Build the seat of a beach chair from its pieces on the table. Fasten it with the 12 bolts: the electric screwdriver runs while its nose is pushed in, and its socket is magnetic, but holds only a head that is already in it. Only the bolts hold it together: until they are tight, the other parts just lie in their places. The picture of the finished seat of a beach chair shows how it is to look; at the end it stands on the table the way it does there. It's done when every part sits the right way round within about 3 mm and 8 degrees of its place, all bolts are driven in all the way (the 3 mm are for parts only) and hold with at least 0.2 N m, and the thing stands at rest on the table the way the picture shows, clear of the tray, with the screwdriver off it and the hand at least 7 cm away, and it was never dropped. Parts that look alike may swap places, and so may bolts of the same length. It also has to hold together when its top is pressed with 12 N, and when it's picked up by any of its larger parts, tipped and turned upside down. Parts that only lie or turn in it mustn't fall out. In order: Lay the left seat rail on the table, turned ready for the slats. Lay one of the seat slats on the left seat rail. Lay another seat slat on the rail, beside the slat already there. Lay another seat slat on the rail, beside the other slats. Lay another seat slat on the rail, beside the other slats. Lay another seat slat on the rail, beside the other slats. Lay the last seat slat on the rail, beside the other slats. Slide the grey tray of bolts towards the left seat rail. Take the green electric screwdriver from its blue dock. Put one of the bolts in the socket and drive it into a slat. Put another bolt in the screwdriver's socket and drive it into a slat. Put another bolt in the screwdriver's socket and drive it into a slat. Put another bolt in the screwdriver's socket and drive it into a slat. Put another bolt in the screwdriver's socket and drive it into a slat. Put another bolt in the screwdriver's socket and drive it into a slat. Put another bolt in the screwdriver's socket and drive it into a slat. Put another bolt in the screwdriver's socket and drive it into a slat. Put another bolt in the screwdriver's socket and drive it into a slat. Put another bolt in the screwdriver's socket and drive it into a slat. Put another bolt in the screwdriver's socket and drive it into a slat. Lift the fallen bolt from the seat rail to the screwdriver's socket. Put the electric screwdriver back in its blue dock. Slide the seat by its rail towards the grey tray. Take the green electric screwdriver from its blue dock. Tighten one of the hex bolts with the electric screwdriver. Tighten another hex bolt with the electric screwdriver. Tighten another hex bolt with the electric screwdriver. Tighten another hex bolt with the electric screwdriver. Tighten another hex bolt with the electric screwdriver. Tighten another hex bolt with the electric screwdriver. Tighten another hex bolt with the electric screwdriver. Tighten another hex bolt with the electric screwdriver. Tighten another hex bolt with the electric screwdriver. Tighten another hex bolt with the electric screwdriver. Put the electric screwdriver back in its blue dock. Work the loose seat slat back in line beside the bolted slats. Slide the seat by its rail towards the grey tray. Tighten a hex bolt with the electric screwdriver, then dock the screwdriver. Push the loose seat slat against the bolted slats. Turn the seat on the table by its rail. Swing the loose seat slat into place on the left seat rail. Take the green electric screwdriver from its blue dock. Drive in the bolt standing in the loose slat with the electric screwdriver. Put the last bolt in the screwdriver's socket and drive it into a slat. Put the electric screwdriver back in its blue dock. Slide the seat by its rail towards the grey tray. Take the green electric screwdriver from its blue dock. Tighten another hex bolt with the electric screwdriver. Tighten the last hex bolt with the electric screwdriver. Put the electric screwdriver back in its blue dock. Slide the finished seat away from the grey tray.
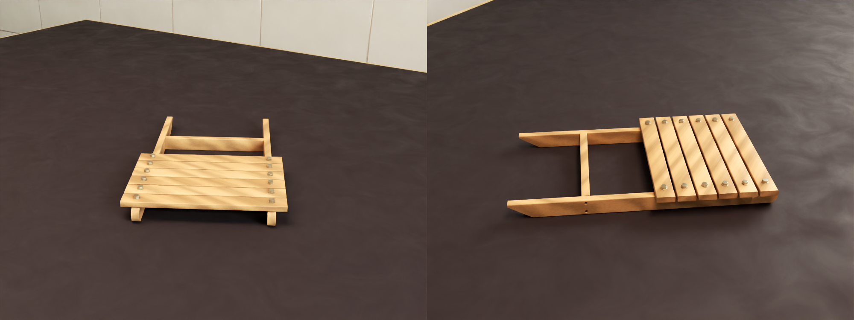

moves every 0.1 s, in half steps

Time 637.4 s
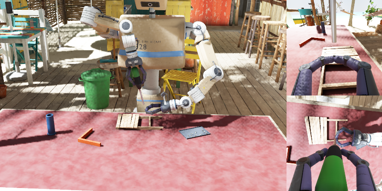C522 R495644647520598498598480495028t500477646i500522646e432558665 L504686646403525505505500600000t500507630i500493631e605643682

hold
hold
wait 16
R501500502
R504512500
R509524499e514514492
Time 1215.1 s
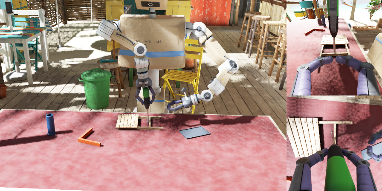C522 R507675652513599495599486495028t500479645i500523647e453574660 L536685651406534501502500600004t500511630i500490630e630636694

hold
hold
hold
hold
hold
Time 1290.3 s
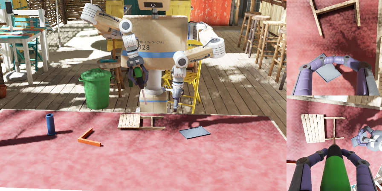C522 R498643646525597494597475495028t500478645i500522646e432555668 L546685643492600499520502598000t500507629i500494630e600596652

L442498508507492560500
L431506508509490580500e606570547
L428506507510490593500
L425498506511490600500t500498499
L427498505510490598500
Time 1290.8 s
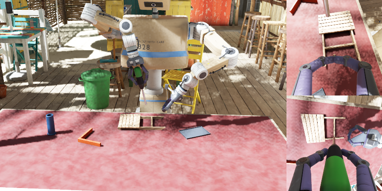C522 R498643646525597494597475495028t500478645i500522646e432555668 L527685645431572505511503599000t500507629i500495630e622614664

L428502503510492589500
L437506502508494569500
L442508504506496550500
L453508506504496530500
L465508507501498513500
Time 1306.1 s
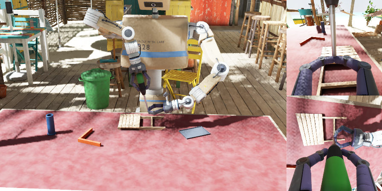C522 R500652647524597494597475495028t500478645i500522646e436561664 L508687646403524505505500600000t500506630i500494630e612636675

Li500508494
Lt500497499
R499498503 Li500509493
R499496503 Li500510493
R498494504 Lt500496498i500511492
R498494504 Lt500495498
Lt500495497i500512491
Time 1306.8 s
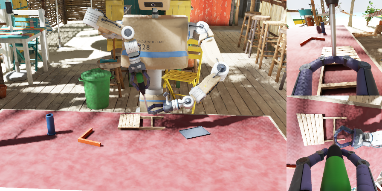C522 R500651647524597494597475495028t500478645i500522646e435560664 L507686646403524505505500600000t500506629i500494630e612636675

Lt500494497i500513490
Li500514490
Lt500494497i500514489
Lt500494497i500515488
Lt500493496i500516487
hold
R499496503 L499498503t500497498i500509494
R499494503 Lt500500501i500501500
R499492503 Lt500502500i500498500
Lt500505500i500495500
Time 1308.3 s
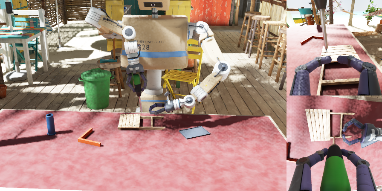C522 R494653639513599495599487495028t500478645i500522646e439559664 L511686646404526504504500600012t500515630i500486631e615634674

R495538459500500523500 L541522518499496491500
R498538480500500516500e558520489 L529536527498498489500
R499532494500500512500 L514542529498498489500
R498520501 L501536522500498493500
R498508501 L498528517500498496500
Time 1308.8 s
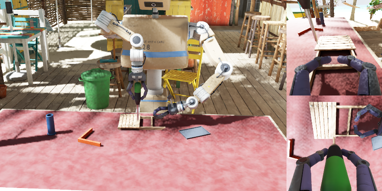C522 R494662635501600496600498495028t500478645i500522646e451564662 L516696651406533502502500600012t500515630i500486631e619636678

R498498501498500501500 L497514511
L497504506
hold
L499498503
hold
hold
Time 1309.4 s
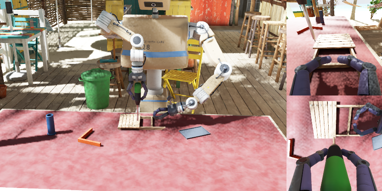C522 R494662635501600496600499495028t500478645i500522646e452564662 L516698652406534501501500600012t500515630i500486631e618637679

hold
hold
hold
hold
hold
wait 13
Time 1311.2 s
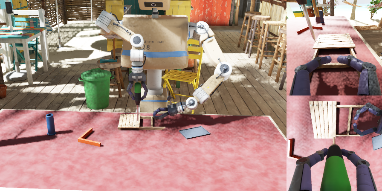C522 R494662635501600496600499495028t500478645i500522646e452564662 L516698652406534501501500600012t500515630i500486631e618637679

hold
hold
hold
hold
hold
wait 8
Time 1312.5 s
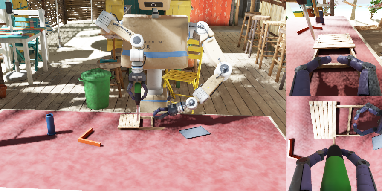C522 R494662635501600496600499495028t500478645i500522646e452564662 L516698652406534501501500600012t500515630i500486631e618637679

hold
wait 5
R499500503
R499510503
R500516504
R500512504
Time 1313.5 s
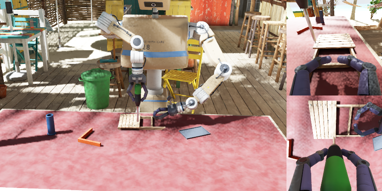C522 R494664635501600496600499495028t500478645i500522646e452566661 L516698652406534501501500600012t500515630i500486631e618637679

R499506503
R498504501
hold
R499498503
hold
hold
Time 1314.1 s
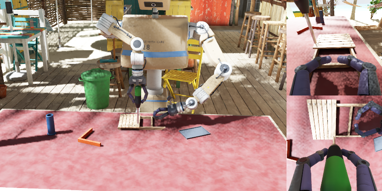C522 R495666635501600496600499495028t500478645i500522646e453567661 L516698652406534501501500600012t500515630i500486631e618637679

hold
hold
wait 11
R498496504
R498498504
R498500504
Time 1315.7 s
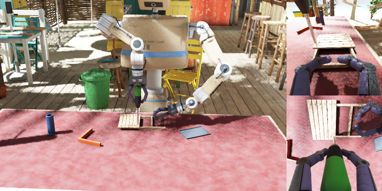C522 R494666635501600496600499495028t500478645i500522646e453567661 L516698652406534501501500600012t500515630i500486631e618637679

R497500502
R497500502
R498500504
hold
R500500504
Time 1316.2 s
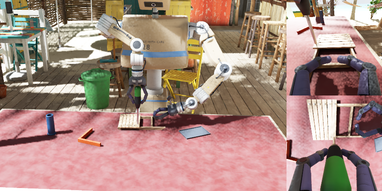C522 R494667635501600496600499495028t500478645i500522646e453568660 L516697652406534501501500600012t500515630i500486631e618637679

hold
hold
hold
hold
hold
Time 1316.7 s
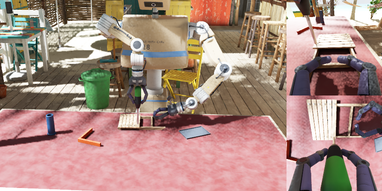C522 R494667635501600496600499495028t500478645i500523646e453568660 L516698652406534501501500600012t500515630i500486631e618637679

hold
hold
hold
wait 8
R498496504
R498494504
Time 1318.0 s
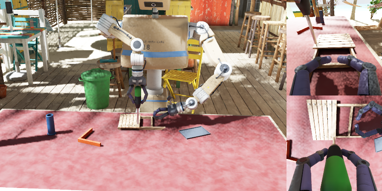C522 R494667635501600496600499495028t500478645i500522646e453568660 L516698652406534501501500600012t500515630i500486631e618637679

R499494503
R500494504
R500496504
R499498503
R499500503
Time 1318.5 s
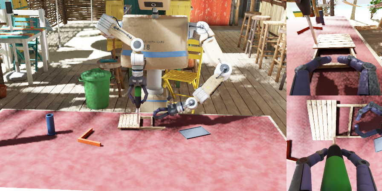C522 R495667636501600496600499495028t500478645i500522646e453568660 L516697652406534501501500600012t500515630i500486631e618637679

hold
R498502504
hold
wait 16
R498498501
R499494503
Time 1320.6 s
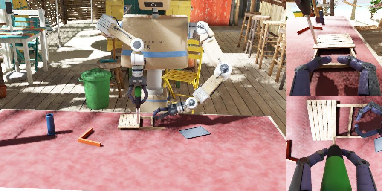C522 R495667636501600496600499495028t500478645i500522646e453568660 L516698652406534501501500600012t500515630i500486631e618637679

R499492503
R498492501
hold
R497494502
R498498504
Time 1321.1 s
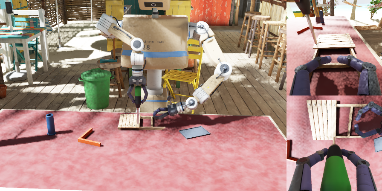C522 R494667635501600496600499495028t500478645i500522646e453567660 L516697652406534501501500600012t500515630i500486631e618637679

R498500504
R499500503
R498500501
hold
hold
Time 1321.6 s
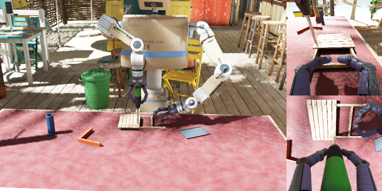C522 R494667635501600496600499495028t500478645i500522646e453568660 L516697652406534501501500600012t500515630i500486631e618637679

hold
hold
hold
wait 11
R499500503
R501502502
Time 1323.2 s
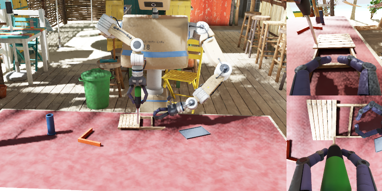C522 R494667635501600496600499495028t500478645i500522646e453568660 L516697652406534501501500600012t500515630i500486631e618637679

hold
R500504500
R500504500
R501506502
R499506503
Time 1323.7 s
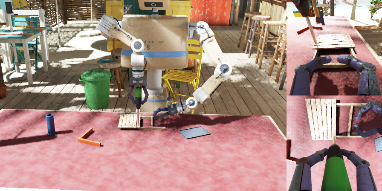C522 R495668635501600496600499495028t500478645i500523646e454569660 L516697652406534501501500600012t500515630i500486631e618637679

R498506504
R498506504
R497506502
R497506502t500526488i500461480
Ri500463482
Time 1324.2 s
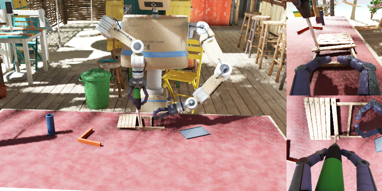C522 R495669635501600496600499495028t500477646i500522645e453569660 L516697652406534501501500600012t500515630i500486631e618637679

hold
hold
Rt500528487
hold
hold
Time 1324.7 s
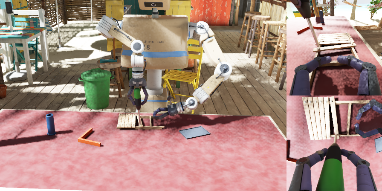C522 R495669635502600496600498495028t500477646i500522645e453570660 L516698652406534501501500600012t500515630i500486631e618637679

hold
hold
Rt500527488i500462481
Ri500460479
Rt500525489i500459478
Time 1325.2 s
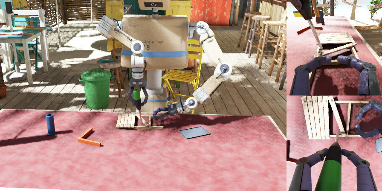C522 R495670635501600496600499495028t500478645i500523646e453570660 L516697652406534501501500600012t500515630i500486631e618637679

R499494503
hold
hold
hold
hold
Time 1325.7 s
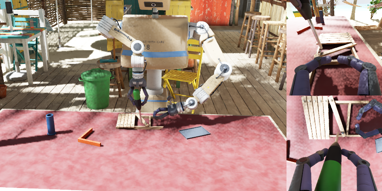C522 R495670635501600496600499495028t500478645i500523646e454570660 L516698652406534501501500600012t500515630i500486631e618637679

hold
hold
hold
hold
hold
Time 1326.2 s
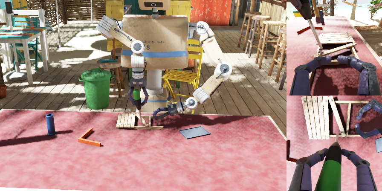C522 R495670635501600496600499495028t500478645i500523646e454570660 L516697652406534501501500600012t500515630i500486631e618637679

hold
hold
hold
Ri500459477
hold
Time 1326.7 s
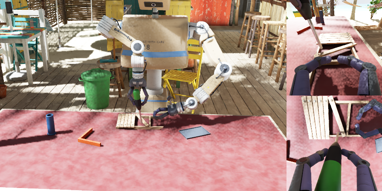C522 R495670635501600496600499495028t500478645i500523646e454570660 L516697652406534501501500600012t500515630i500486631e618637679

hold
hold
hold
hold
Rt500524490
hold
